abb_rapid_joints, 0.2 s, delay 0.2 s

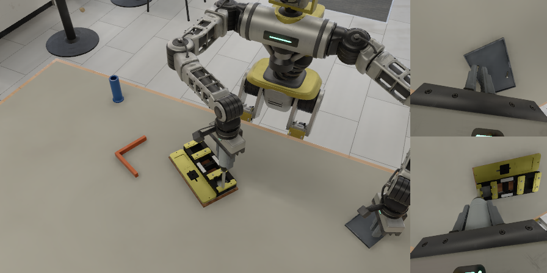R joints 92 7 -88 65 -89 93 -92, 516 -7 946, 0 0 -100, -50 -87 0, 38. L joints 64 67 -77 76 -97 77 -57, 452 464 798, 0 0 -100, -91 -41 0, 10. Torso joints 375. Base. Camera 1163 249 1799, -61 -30 -74, -45 89 0
T_ROB_R: MoveAbsJ [92.2,7.4,-88.4,65.5,-88.8,92.7,-91.9], vmax, fine, tool0;
T_ROB_R: g_MoveTo 37.6;
T_ROB_L: MoveAbsJ [63.8,66.6,-76.6,76.0,-97.3,77.1,-57.0], vmax, fine, tool0;
T_ROB_L: g_MoveTo 10.1;
Set_torso [375.2];
Set_base [0.0,0.0,0.0];

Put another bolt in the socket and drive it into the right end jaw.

T_ROB_R: MoveAbsJ [91.4,7.7,-88.8,65.7,-89.2,91.8,-92.0], vmax, fine, tool0;
T_ROB_R: g_MoveTo 27.6;
T_ROB_L: MoveAbsJ [62.6,65.5,-77.0,74.7,-97.5,75.3,-61.3], vmax, fine, tool0;
